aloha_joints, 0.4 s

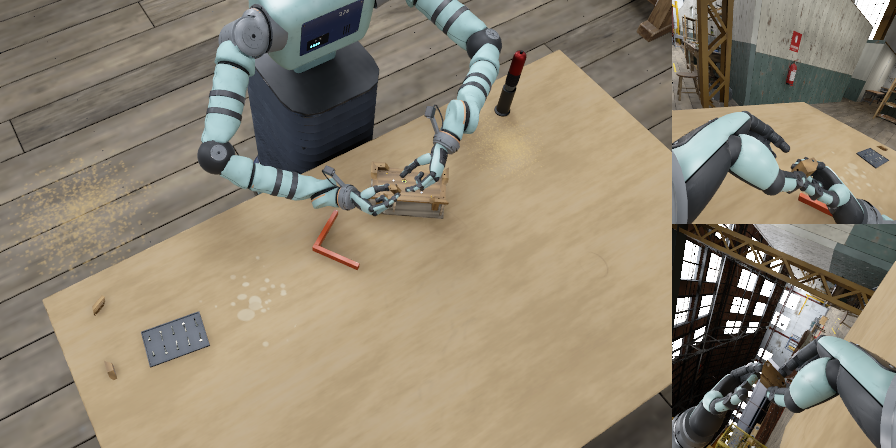R joints 57 55 -72 97 80 56 59, 591 -113 212, 27 86 43, 95 -32 4, 4, tips 13 28 104, 14 52 105, 6 37 53. L joints 79 35 -55 80 -98 37 -141, 601 -87 247, -25 -82 -51, -95 32 -5, 18, tips 13 -18 105, 13 -60 105, 5 -36 63. Torso joints 197. Base. Camera 1254 -688 1492, -44 27 -86, 53 85 0
[1.380, 0.618, -0.958, 1.399, -1.708, 0.654, -2.461, 0.22, 0.013, -0.018, 0.105, 0.013, -0.060, 0.105, 0.005, -0.036, 0.063, 0.990, 0.961, -1.254, 1.687, 1.403, 0.985, 1.022, 0.05, 0.013, 0.028, 0.104, 0.014, 0.052, 0.105, 0.006, 0.037, 0.053, 0.197, 0.000, 0.000, 0.000]

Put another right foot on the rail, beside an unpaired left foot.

[1.369, 0.606, -0.964, 1.405, -1.735, 0.623, -2.435, 0.21, 0.013, -0.019, 0.105, 0.013, -0.060, 0.105, 0.005, -0.036, 0.063, 0.990, 0.962, -1.254, 1.688, 1.403, 0.984, 1.022, 0.00, 0.014, 0.036, 0.102, 0.015, 0.044, 0.102, 0.006, 0.037, 0.053, 0.197, 0.000, 0.000, 0.000]
